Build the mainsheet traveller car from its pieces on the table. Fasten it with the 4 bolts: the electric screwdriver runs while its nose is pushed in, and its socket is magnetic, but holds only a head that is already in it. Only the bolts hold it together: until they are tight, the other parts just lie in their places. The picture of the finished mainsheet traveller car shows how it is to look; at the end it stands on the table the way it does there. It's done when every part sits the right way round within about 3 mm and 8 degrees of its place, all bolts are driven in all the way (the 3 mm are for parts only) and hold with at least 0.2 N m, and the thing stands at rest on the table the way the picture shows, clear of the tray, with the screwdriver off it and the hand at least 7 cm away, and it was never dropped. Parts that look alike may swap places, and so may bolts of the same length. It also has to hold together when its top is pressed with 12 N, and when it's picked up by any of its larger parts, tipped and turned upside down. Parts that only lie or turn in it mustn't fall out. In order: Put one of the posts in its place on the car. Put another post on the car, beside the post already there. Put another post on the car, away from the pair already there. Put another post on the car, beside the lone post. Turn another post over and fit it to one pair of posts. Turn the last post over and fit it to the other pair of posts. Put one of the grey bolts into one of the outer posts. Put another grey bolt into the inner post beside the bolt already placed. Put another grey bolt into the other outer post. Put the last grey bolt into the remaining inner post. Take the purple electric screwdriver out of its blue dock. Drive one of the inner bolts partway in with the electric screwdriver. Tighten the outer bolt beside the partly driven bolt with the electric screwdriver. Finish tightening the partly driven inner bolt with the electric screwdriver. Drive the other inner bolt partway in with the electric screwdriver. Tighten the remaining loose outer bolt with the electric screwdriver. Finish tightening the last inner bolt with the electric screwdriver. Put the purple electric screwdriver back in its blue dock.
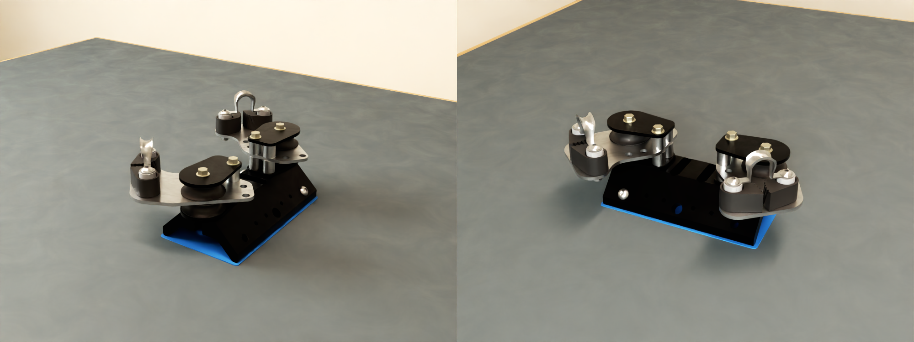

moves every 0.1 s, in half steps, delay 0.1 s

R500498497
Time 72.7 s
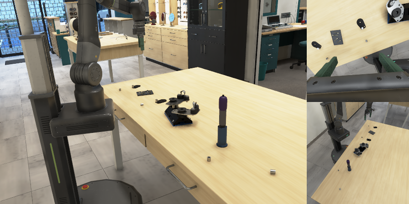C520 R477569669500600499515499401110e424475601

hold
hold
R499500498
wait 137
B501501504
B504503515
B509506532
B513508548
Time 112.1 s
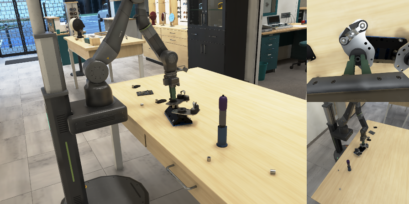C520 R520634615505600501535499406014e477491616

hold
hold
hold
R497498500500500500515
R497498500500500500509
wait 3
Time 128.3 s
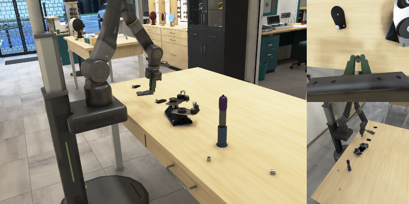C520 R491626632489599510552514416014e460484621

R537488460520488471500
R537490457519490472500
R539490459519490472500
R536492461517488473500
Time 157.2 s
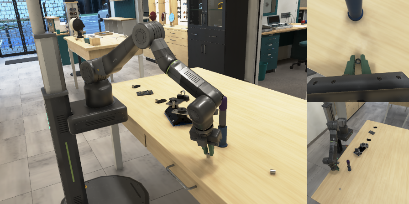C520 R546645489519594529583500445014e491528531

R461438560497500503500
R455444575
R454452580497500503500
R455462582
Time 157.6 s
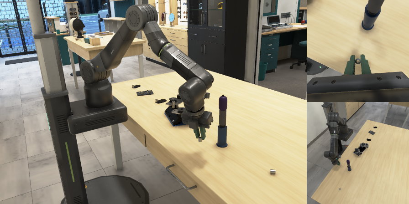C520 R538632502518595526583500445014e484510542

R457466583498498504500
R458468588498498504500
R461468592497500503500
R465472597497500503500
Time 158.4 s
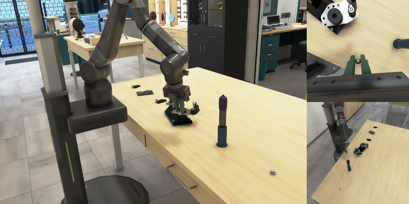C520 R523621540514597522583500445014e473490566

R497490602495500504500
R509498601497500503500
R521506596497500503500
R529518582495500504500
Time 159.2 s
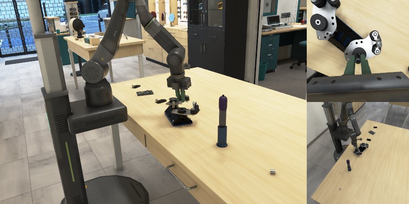C520 R528625576510598515583500445014e476488587

R500520500
R497510500
hold
hold
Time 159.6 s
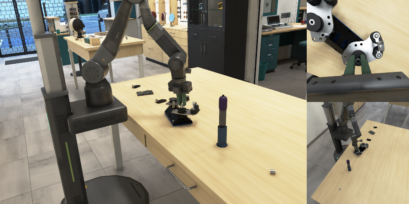C520 R529629577510598515583500445014e481491587

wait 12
R498500501
R501504502
R501506502
R500506500
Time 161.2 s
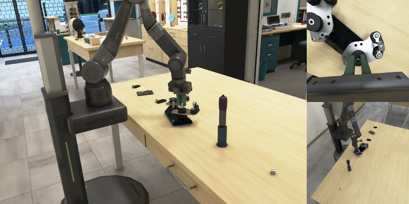C520 R529630577510598515583500445014e482492587

R498504501
R497502503
R498500504
R500500503
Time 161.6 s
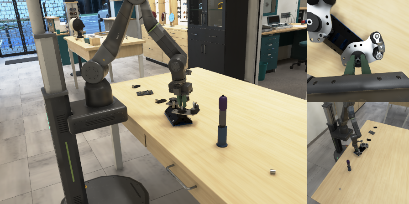C520 R529631577510598515583500445014e482492587

R501500502
R500500503
R501500504
hold
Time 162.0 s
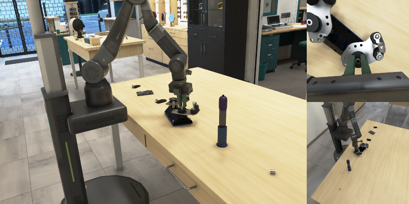C520 R530631577509598515583500445014e483492587

R503502503503498497500
R501502502506498495500
R500502500509500492500
R498500501511502491500
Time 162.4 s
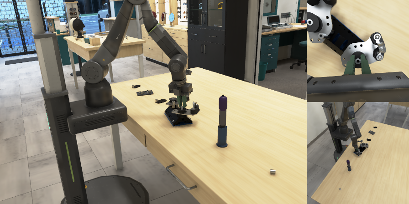C520 R530632577511598518584500445014e483492586

R498500501509500492500
hold
R498498501502500499500
R498498501
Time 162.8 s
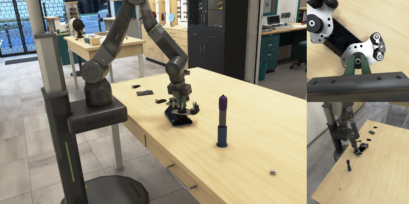C520 R529632577515596523584500445014e482492584

hold
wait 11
R498500501502500499500
R499498498506500495500
R499498498509500492500
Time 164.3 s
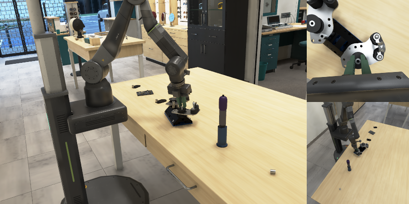C520 R529632577516596524584500445014e482492583

R499498498511500491500
R499500498509500492500
R499502498
R500504500
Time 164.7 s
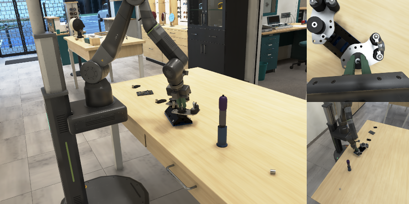C520 R529632577521593531584500445014e482493579

hold
R499502498
hold
hold
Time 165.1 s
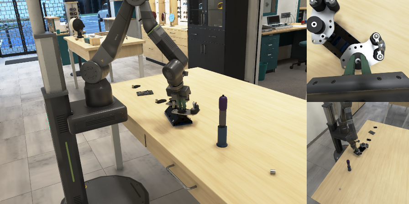C520 R529633577521593531584500445014e483493579

hold
hold
R499498498500500500515
R499498498500500500509
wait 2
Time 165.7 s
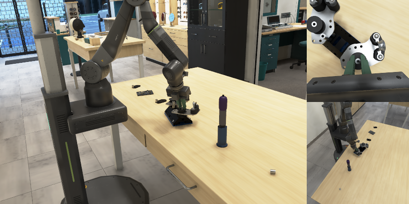C520 R529633576521593532584500445028e483493579

hold
hold
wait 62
R497496503
R497486503
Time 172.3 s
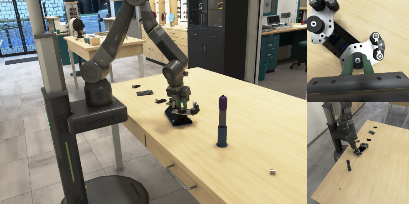C520 R529633576521593532584500445023e483493579

R497472503
R493454498500504500500
R487440493502510499500
R475426484505520496500
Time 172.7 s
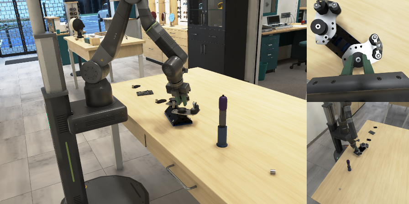C520 R529625576522593531582500443023e474487580

R465420472508528494500
R465430456508532491500
R474446442507534492500
R485460430507536492500
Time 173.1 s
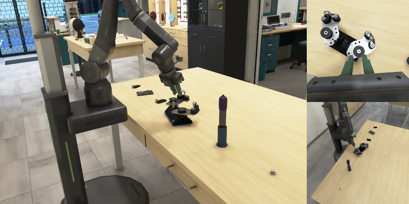C520 R523611570532590531570499429023e460480580

R500472420508536491507
R517482409505534491500
R531490404504534492500
R542498405504532492500
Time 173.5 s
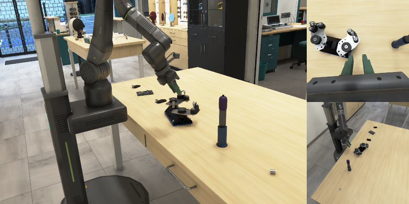C520 R524604549546585524546500411023e454480572

R547506406502528490500
R554508408502526490500
R560508411501526492500
R563510416499524493500
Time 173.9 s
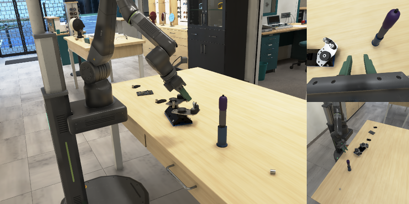C520 R534605531555582516528500404030e460484564

R565514418499522493500
R563518419502520493500
R564518420501520494500
R567520421499520493500
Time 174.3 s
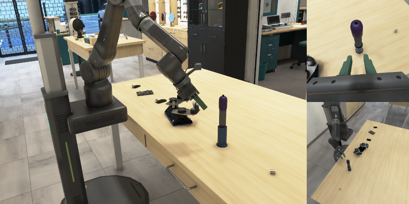C520 R550609509561579507510501400030e472494552

R570522424499520493500
R572526427498518494500
R573528428498518494500
R572530430499518493500
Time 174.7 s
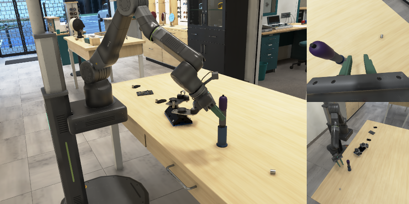C520 R566614492565576497495500400030e483507544

R570532431498516494500
R571536432498516494500
R573542434498516494500
R570548434498516494500
